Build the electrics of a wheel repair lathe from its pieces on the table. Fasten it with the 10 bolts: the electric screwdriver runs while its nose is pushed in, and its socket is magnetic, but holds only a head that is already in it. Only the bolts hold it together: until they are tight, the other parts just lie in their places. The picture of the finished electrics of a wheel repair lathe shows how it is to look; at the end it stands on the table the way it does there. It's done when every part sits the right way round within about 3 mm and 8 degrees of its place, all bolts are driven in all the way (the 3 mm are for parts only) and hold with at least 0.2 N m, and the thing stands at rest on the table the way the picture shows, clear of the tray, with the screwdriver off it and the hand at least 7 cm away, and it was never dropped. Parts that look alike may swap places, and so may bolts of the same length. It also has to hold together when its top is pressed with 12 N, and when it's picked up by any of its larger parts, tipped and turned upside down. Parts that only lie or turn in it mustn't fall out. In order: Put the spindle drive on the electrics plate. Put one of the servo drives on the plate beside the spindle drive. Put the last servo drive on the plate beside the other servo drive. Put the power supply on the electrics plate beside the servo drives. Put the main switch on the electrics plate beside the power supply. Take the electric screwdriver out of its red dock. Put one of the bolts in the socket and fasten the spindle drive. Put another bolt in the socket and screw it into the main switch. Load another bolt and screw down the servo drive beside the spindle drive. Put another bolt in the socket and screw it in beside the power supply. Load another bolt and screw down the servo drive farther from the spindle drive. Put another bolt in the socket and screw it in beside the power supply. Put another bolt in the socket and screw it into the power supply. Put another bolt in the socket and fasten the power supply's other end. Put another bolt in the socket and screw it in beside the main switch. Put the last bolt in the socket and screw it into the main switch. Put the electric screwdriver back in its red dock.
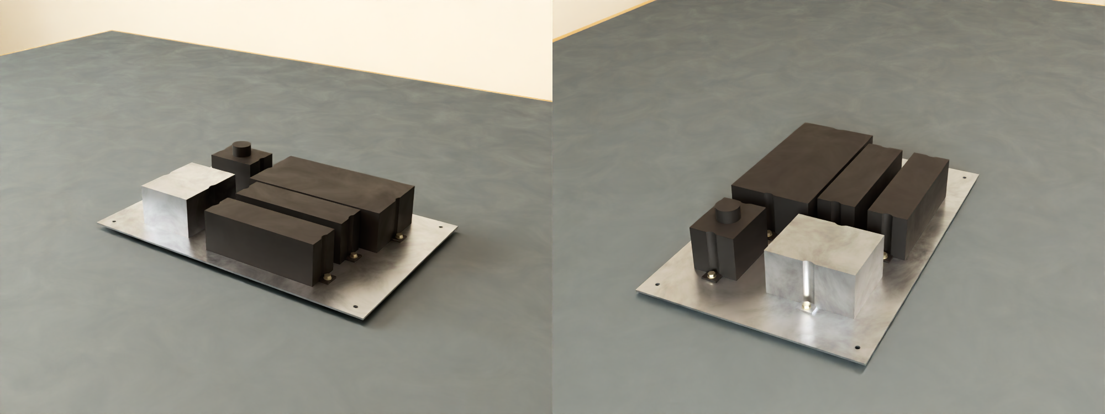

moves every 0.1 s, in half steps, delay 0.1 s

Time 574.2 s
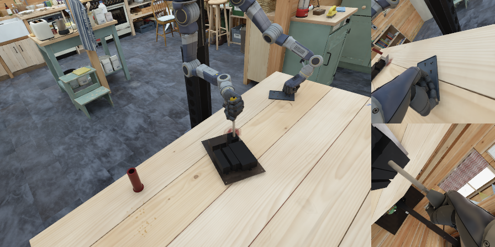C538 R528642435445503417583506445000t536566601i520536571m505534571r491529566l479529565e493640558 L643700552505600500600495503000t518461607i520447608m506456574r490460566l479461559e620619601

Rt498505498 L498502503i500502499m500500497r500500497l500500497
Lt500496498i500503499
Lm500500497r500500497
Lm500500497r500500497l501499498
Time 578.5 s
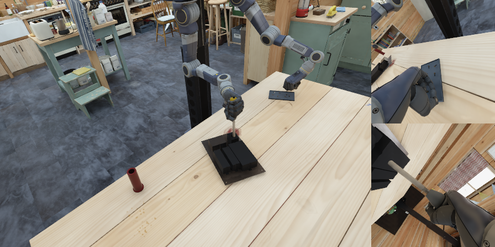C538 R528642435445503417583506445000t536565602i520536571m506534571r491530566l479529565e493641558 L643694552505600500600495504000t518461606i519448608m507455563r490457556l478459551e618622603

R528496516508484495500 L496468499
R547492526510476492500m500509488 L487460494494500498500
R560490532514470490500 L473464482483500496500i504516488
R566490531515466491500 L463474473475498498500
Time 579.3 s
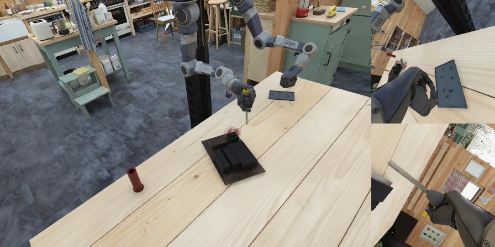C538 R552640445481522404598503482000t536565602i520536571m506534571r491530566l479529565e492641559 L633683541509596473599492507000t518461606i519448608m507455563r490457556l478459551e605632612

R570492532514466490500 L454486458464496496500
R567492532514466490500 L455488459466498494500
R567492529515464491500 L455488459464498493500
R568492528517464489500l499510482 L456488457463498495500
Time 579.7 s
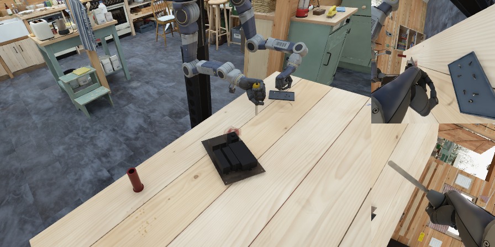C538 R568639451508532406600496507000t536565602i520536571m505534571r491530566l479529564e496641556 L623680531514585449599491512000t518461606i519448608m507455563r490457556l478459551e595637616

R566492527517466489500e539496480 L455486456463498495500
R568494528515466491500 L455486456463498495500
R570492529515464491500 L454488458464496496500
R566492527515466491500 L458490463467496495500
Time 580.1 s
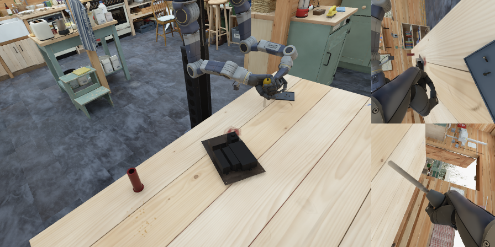C538 R584638457534540415594487532000t536565602i520536571m505534571r491530566l479529564e504640551 L614677520518567428598491516000t518461606i519448608m507455563r490457556l478459551e585639620

R568492528515466491500 L464492467472498496500
R566492527515466491500l500510482 L473494473476500496500
R565490525515466491500 L479498481483500496500
R565490525515466491500 L485498486489498498500
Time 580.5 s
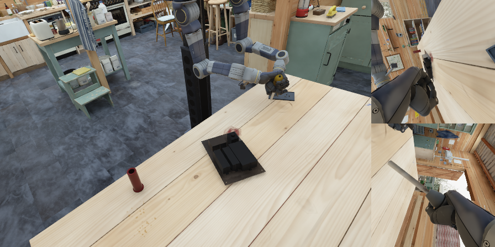C538 R600637463557545432582476553000t536565602i520536571m505534571r491530566l479529564e513637544 L607675512521551417598492520000t518461606i519448608m507455563r490457556l478459551e581640622

R565492525515464491500m500509488 L489498491493500500500
R558498524515468491500 L492498495493500500500
R547504523513472492500 L495498497
R534516529508480495500
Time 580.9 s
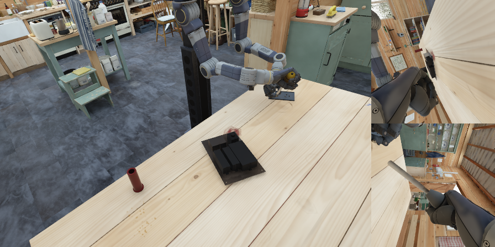C538 R615637469575547453564464568000t536565602i520536571m505534571r491530566l479529564e522633535 L605675510522546414597492521000t518461606i519448608m507455563r490457556l478459551e580640622

R520526535504490498500
R509532537 L498498503
R501530532
R495522523501500503500
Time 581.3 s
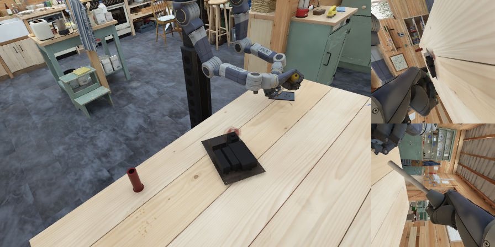C538 R619642475579546460558461571000t536565602i520536571m505534571r491530566l479529564e521633537 L605674510522546414597492521000t518461606i519448608m507455563r490457556l478459551e580640622

R495516518
R497512512
R496508509t498506496
R497504505
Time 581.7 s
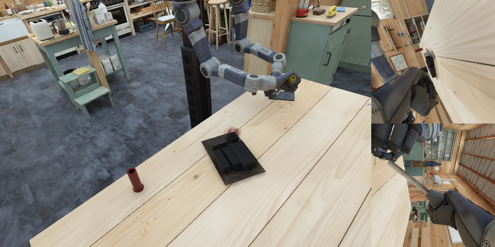C538 R619646479579547460559462571000t536565602i520536571m505534571r491530566l479529564e519635540 L605675510522546414597492521000t518461606i519448608m507455563r490457556l478459551e580640622

R498500503 L499496502
R498498503m501509488
R498498503r499514491
Rl500510483 Lt501482488
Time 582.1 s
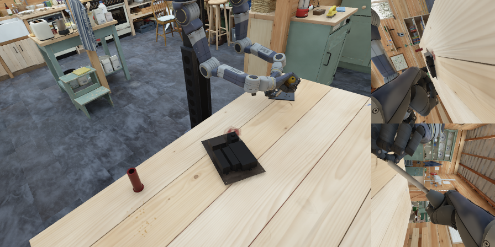C538 R619647479579547460559462571000t536565601i520536571m506534571r491530566l479529564e519635540 L605674510522546414597492521000t518461606i519448608m507455563r490457556l478459551e580640622

hold
hold
hold
Rm500509487
hold
hold
Rm499509488
Rt498506497
hold
hold
Rr498513491
hold
hold
hold
hold
Rt497506496
hold
hold
Rm500510488
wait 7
Rt498506497
hold
hold
hold
Rm501509488
hold
hold
hold
hold
Rm500509488
hold
Ri502507481
Rt498506496
hold
R497502501m499509488
R497506501
R496506502
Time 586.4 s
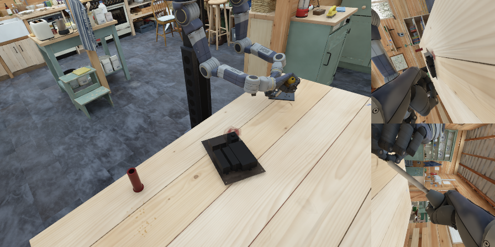C538 R618648479579547460559462571000t536565602i520536571m505534571r491530566l479529564e519635540 L605674510522546414597492521000t518460607i519448608m507455563r490457556l478459551e580640622

R497502505
R500502507
hold
R501502506 L499498502
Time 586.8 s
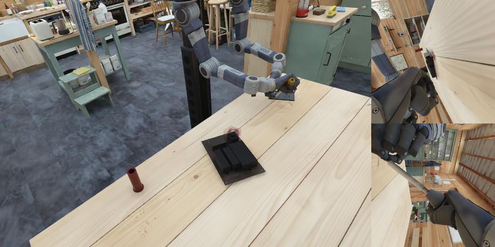C538 R619649480579547460559462571000t536565602i520536571m505534571r491530566l479529564e518635540 L605674510522546414598492521000t518460607i519448608m507455563r490457556l478459551e580640622

R501502506
R503502507i501507481
hold
R501500506m500509487
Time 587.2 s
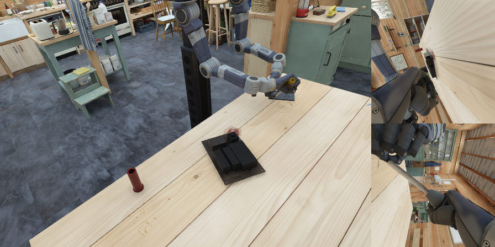C538 R619649480579547460559462571000t536565602i520536571m505534571r491530566l479529565e519635540 L605675510522546414597492521000t518460607i519448608m507455563r490457556l478459551e580640622

Rr499513491
R497498505 Li504516487
R495496504498502499500
R495496504
R496496507 Lt500483488
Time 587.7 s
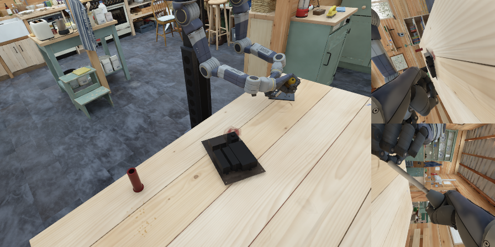C538 R619649481579547460559462571000t536565602i520536571m505534571r491530566l479529564e518635541 L605675510522546414597492521000t518460607i519448608m507455563r490457556l478459551e580640622

R496496507
hold
hold
R497498505
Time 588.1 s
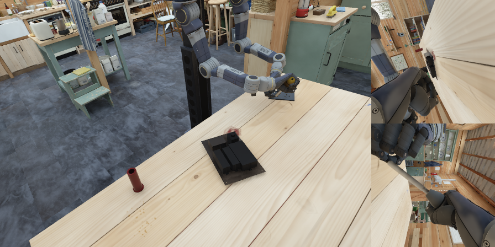C538 R619649481579547460559462571000t536565602i520536571m505534571r491530566l479529564e518635541 L605674510522546414598492521000t518460606i519448608m507455563r490457556l478459551e580640622

Rt497506496
hold
Rm501509488
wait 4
Rt498506497
Rm500509488
hold
L498496499507500500500
R499498504r498513491 L498496499519500500500
R499498502 L498494499528500501500
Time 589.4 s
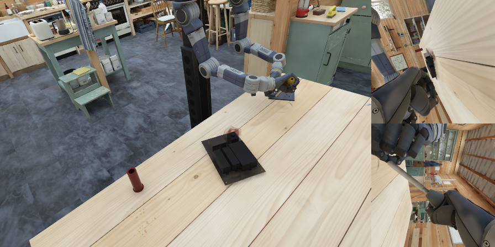C538 R619649481579547460559462571000t536565602i520536571m506534571r491530566l479529564e518635541 L604675510522548415598492521000t518460606i519448608m507455563r490457556l478459551e581640622

L498494499529500503500
R499498502m499509488 L498494499529500503500
R499500502 L499494502531500501500
R497500501499506504500 L499494502524494496500
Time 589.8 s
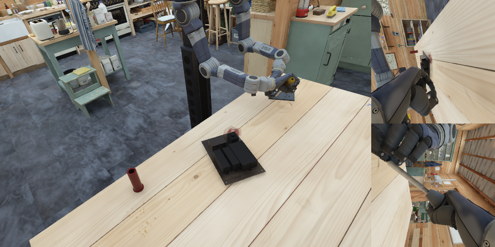C538 R619649481579547460559462571000t536565602i520536571m506534571r491530566l479529564e518635541 L604675510521565427598489519000t518460607i519448608m507455563r490457556l478459551e586639618

R494502498499514509500l499510484 L497496501511488490500
R491502499498518513500 L496498499503482488500
R491502499497520515500 L496496499503480485500
R491500499497520515500i502507481 L497496501501480484500
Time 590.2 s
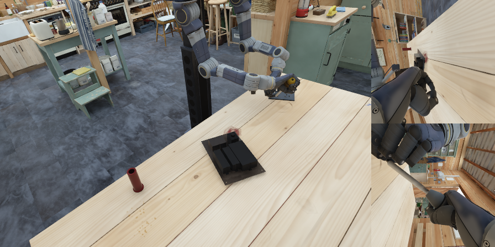C538 R618650479570553453568467565000t536565602i520536571m505534571r491530566l478529564e516636543 L605675511532571438594481527000t518460607i519448608m507455563r490457556l478459551e586639618

R491502499497522515500 L497498501501480484500
R489502498497522515500m500509488l500510483 L498498499501480484500
R489502498497520515500 L497498501501480484500
R491500499497520515500r499513491 L497496501501480484500
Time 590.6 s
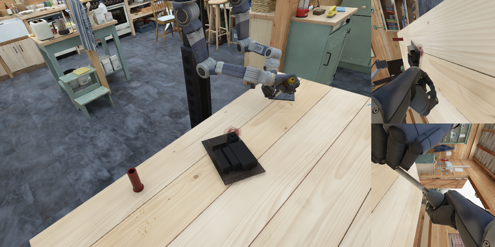C538 R616651478558559443579476556000t536565602i520536571m505534571r491530566l478529564e515637545 L605675511547568444587471539000t518460606i519448608m507455563r490457556l478459551e583640619

R488500500497522515500e505500515 L497498501501480484500
R487500498497522515500m501510488 L497500501501480484500
R488500500497520515500 L497500501502482487500
R491498499498514511500 L497498501499488490500
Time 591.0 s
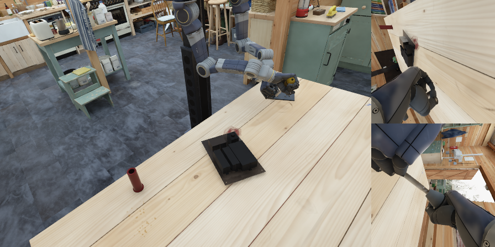C538 R613652477539564434590487541000t536565602i520536571m506534571r491530566l478529564e515637549 L605675511565561454575459552000t517460606i519448608m507455563r490457556l478459551e581640620

L500496500499494494500
L499498502
Lt500483488
Rm500509488
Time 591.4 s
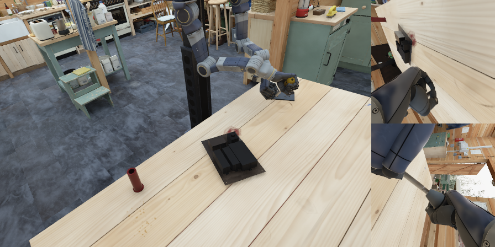C538 R612652477534565432592490537000t536565602i520536571m506534571r491530566l479529564e515637549 L605674511569558457571457555000t517460607i519448608m507455563r490457556l478459551e580640620

hold
Rl500510483
hold
Rt498506496
hold
Lt500484489i503515488
Lt500493496i502507496
Lt500501500i499500500
Rm499509488 Lt500502500i498498500
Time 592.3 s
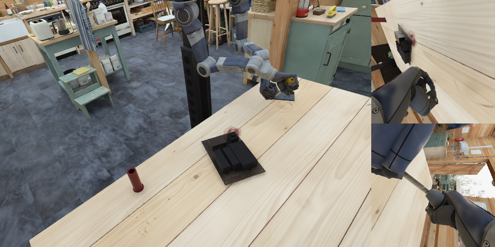C538 R612652477534565432592491537000t536565602i520536571m506534571r491530566l479529564e515637549 L605674511569558457571457555000t517460607i521448608m507455563r490457556l478459551e580640620

Lt500504500i497497500
Lt500505500i499496500
L499500502t500505500i499493500m500500502r500501502l500501502
Lm500502507r500502506l500501503
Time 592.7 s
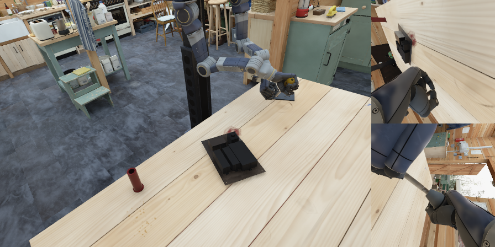C538 R612652477534565432592491537000t536565602i520536571m505534571r491530566l479529564e515637549 L605674511569558457571457555000t517465606i519444608m507455563r490457556l478459551e580640620

Lm500501508r500501504l500501503
Rt497505497l500510482 Lm500501507l501503503
Rm500509488 Lm500500505r500502504l501502503
R500492500 Lm500500502l501501503
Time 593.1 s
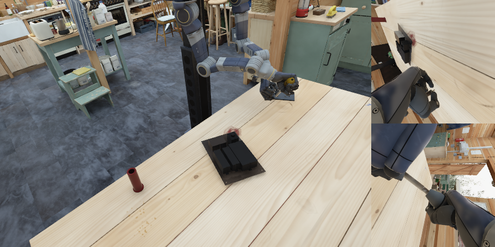C538 R612652477534565432592491537000t536565602i520536571m505534571r491530566l479529564e515637549 L606674511569558457571457555004t517467606i518439608m507457571r490458561l479461556e580640620

R499488497 Lm499499502
R501482491 Lr500500502
R499478487 Lm500500501l500500501
R499484490 Lr500499501l500500501
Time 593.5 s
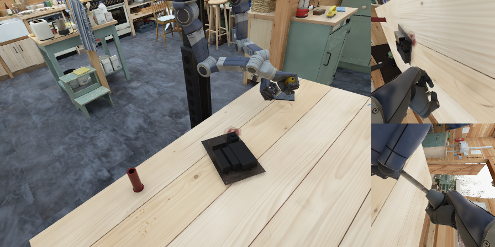C538 R612649475534565432592491537000t536565602i520536571m505534571r491530566l479529564e517636548 L606674511569558457571457555005t517467606i518439608m506456574r490460565l479462558e580640620

R499492497
Rm501509487 Ll500499501
Rr498513491
Rl500510483
Rt498505497
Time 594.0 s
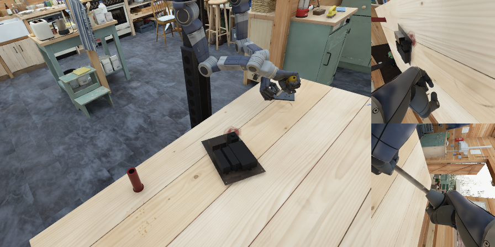C538 R612648474534565432592491537000t536565602i520535571m506534570r491530566l479529564e518636547 L606674511569558457571457555004t517467606i518439608m507457574r490460566l479461559e580640620

hold
hold
Ri501507481m500509488
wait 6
Rr499513491
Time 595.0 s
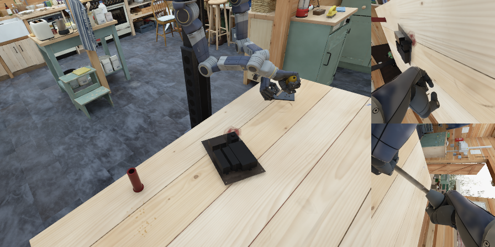C538 R612648474534565432592491537000t536565602i520535571m506534571r491530566l479529564e518636547 L606675511569558457571457555004t517467606i518439608m507457574r490460566l479461560e580640620

hold
Rm499509488
hold
hold
Rt498506497
hold
hold
Rm500509488
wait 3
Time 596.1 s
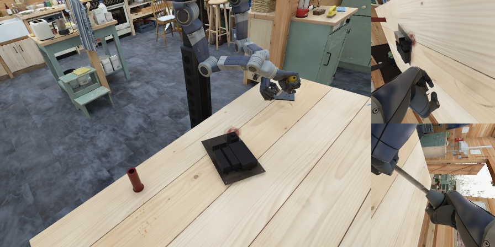C538 R612648474534565432592491537000t536565602i520535571m505534571r491530566l479529564e518636547 L606674511569558457571457555004t517467606i518439608m507457574r490460566l479461560e580640620

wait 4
Rm501509488
hold
hold
hold
Ri502507481
hold
hold
Rm500509488
hold
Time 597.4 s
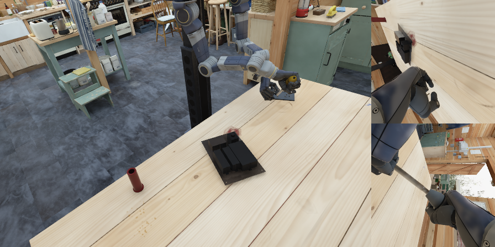C538 R612648474534565432592491537000t536565602i520535571m505534571r491530566l479529564e518636547 L606675511569558457571457555004t517467606i518439608m507457574r490460566l479461560e580640620

Rt497506496r498513491
hold
hold
Rm499510488
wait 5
Rm500509488
hold
hold
Rt498505497
hold
hold
Ri501507481
hold
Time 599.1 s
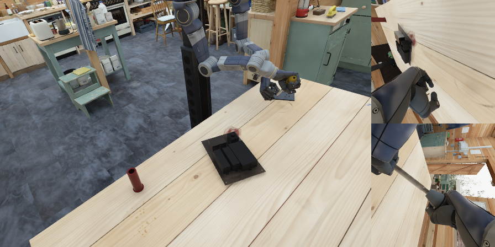C538 R612648474534565432592491537000t536565602i520535571m505534571r491530566l479529564e518636547 L606675511569558457571457555004t517467606i518439608m507457574r490460566l479461560e580640620

hold
R497492498m501509488l500510484 L498498506502500501500i500501500
R493474481 L497494519505504503500t500499500
R485458464500502500500 L497492534508508505500
R465464458494514506500r499513491 L505498537515512510500
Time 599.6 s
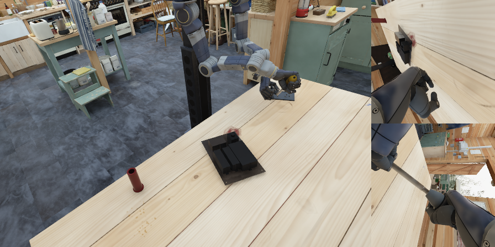C538 R611645471534565432592491537000t536565602i520535571m506534571r491530566l479529564e520635545 L605674513567561457573457553004t517467606i518440608m507457574r490460566l479461560e579640622

R445480459491526511500 L512504532521518516500
R431492460487532513500 L520506532524522518500
R425498458485532512500m500509488 L521508533524522518500
R423502461487532513500 L520510535524520518500
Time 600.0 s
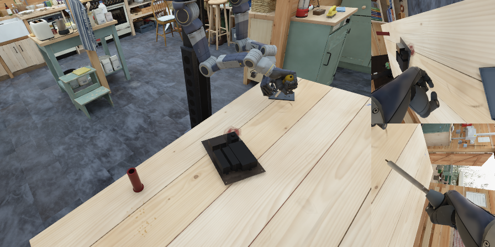C538 R598642461515560422598500519000t536565602i520535571m506534571r491530566l479529564e517637547 L608676521553574459584459535003t517466606i518440608m507457574r490460566l479461560e583639619

R421500460486534515500 L521510538524520518500
R422500459484534513500e492504516 L524512537525522516500
R422500459484532513500 L525512535524522518500
R423500457486532515500 L526512536524520518500
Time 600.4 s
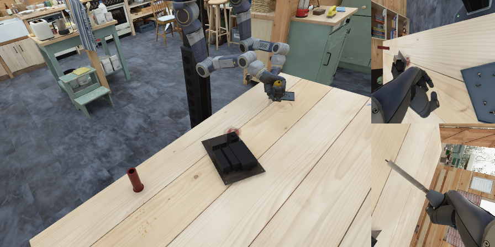C538 R580642451489551415599511494000t536565602i520535571m506534571r491530566l479529564e514638550 L612679529536587466593466513003t517466606i518440608m507457574r490460566l479461560e591637614

R422500454487534513500 L526512536524520518500
R421502453485534512500m499509488 L525512535525522516500
R420504455484534513500 L522512536525522516500
R420504457486534515500 L522512536524520518500
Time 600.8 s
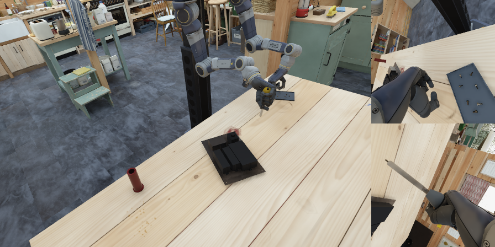C538 R562642440463539415593518468000t536565602i520535571m505534571r491530566l479529564e513638550 L617682537519596478597479493003t517466606i518440608m507457574r490460566l479461560e600634608

R419504459487532513500 L520512535524520518500
R419504456485532512500i502507481 L518510531521518516500
R420504455485532512500 L515506524517514511500
R431502462488528511500m500509488e523492486 L510506518512510508500
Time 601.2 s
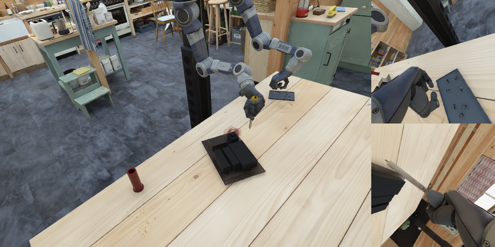C538 R544643431440524424580522444000t536565602i520535571m505534571r491530566l479529564e515637548 L621685544505600492597494476003t517466606i518440608m507457574r490460566l479461560e607629602

R445500471490522508500 L506504513508508505500
R458498480492516505500 L502502511507506504500
R469496485495512504500 L502500508
R480496490498508503500 L501500506502502501500
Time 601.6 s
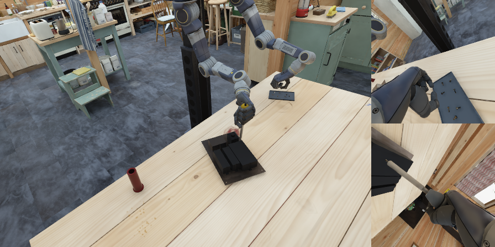C538 R532643425427515433569522431000t536565602i520535571m505534571r491530566l479529564e518636545 L622686547500600498596499471003t517466606i518440608m507457574r490460566l479461560e609627600

R487498494499504502500
R492500497500502500500t497505498 L499500502
R496498499498502499500
hold
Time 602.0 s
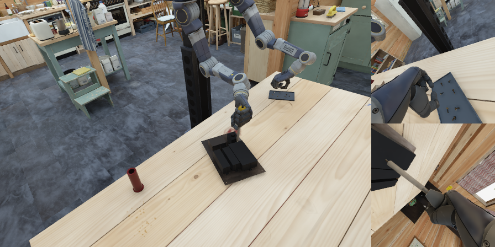C538 R530643423425513435566522428000t536565602i520535571m505534571r491530566l479529564e518636544 L623686547500600499595500470003t517466606i518440608m507457574r490460566l479461560e609626600

hold
hold
Rt497506496
hold
Rm501509488
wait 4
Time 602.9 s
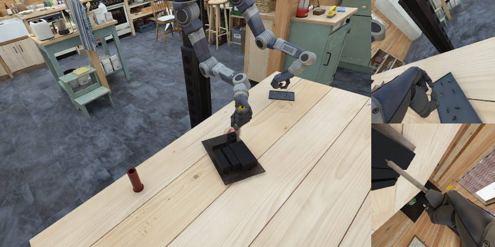C538 R530643423425512435566521428000t536565602i520535571m506534571r491530566l479529564e518636544 L623686547500600499595500470003t517466606i518440608m507457574r490460566l479461560e609626600

Rm500509488
Rt498505497
Rr498513491
hold
hold
hold
Rm499509488
hold
hold
Ri501507481
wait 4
Rm500509488
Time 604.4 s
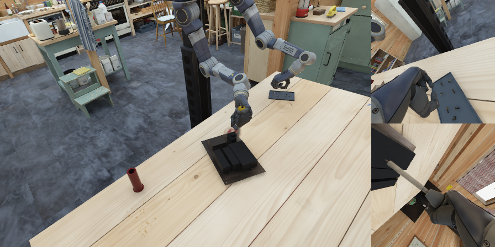C538 R530643423425512435566521428000t536565602i519535571m505534571r491530566l479529564e518636544 L623686547500600499595500470003t517466606i518440608m507457574r490460566l479461560e609626600

hold
hold
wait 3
Ri502507482
R497498493m501509487
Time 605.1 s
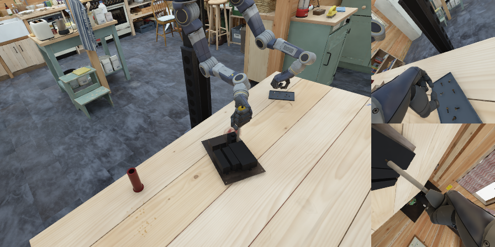C538 R530643423425512435566521428000t536565602i520535571m505534571r491530566l479529564e518636544 L623686547500600499595500470003t517466606i518440608m507457574r490460566l479461560e609626600

R493498474
R491498456501500498500
R490496443
R490496439
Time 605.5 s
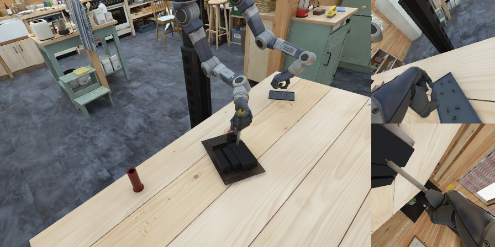C538 R528643416425513436566521428000t536565602i520535571m506534570r491530566l479529564e521634540 L623686547500600499595500470003t517466606i518440608m507457574r490460566l479461560e609626600

R488496437
R488496437m500509488
R489496436
R491502444
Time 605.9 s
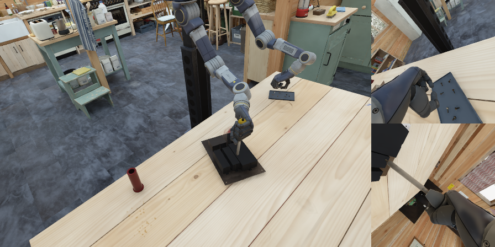C538 R525643399424513436565521427000t536565602i520535571m506534571r491530566l479529564e525627525 L623686547500600499595500470003t517466606i518440608m507457574r490460566l479461560e609627600

R493512460
R495522478
R499528494
R499534504
